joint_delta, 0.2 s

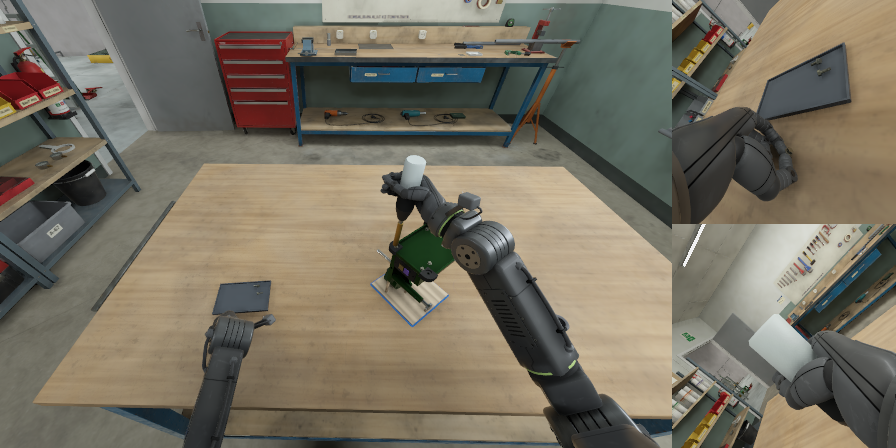R joints 20 30 -17 119 40 -32 90, 561 -97 375, 34 94 2, 94 -34 3, 0, tips 14 42 98, 17 45 104, 4 36 100, -11 40 102, -24 56 92. L joints -9 1 -3 109 -26 -74 47, 427 254 -4, 0 0 -100, -74 -67 -1, 0, tips 15 -34 89, 16 -46 90, 6 -37 54, -9 -36 48, -18 -35 44. Torso joints 756. Base. Camera 136 -1 670, 72 0 -69, 0 -100 0

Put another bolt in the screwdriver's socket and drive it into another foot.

R488467506523497495524500t506525482i499472483m500500499r500500500l500499500 L499499500511501491495501t501498499i500503499m500500500r500501500l500500500 B500500500
